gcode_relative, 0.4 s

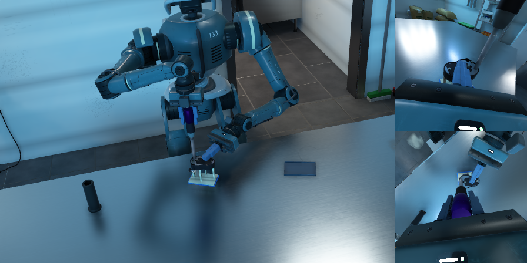R 468 -111 244, 0 0 -100, 34 94 0, 35. L 492 -72 95, 56 -80 -19, -82 -57 0, 0. Base. Camera 1921 -257 1130, -84 10 -54, 18 98 -10

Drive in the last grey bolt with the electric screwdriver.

T1 G91 G1 X0.7 Y-0.3 Z3.7 A0.0 B0.0 C0.0 S0.0
